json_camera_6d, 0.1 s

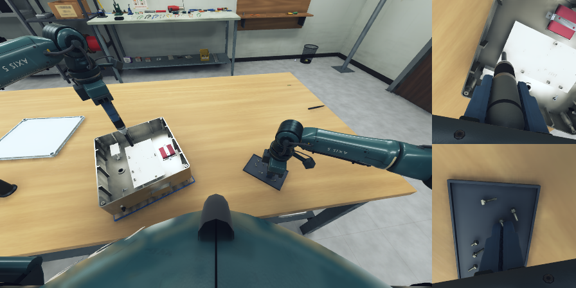R 199 111 578, 0 67 75, -32 71 -63, 2. L -339 -96 511, 1 66 75, 65 57 -51, 29. Base. Head 0 48. Camera 519, 0 -67 -74
{"right": {"position": [0.199, 0.111, 0.578], "rotation": [0.949, 0.235, -0.210, -0.315, 0.707, -0.633], "gripper": 0.002}, "left": {"position": [-0.339, -0.096, 0.511], "rotation": [0.762, -0.490, 0.424, 0.648, 0.569, -0.507], "gripper": 0.029}, "base": [0.000, 0.000, 0.000], "head": [0.000, 0.839]}

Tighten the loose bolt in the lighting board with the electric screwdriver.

{"right": {"position": [0.199, 0.111, 0.577], "rotation": [0.949, 0.234, -0.211, -0.315, 0.706, -0.634], "gripper": 0.000}, "left": {"position": [-0.338, -0.094, 0.514], "rotation": [0.762, -0.491, 0.421, 0.647, 0.569, -0.508], "gripper": 0.016}, "base": [0.000, 0.000, 0.000], "head": [0.001, 0.839]}
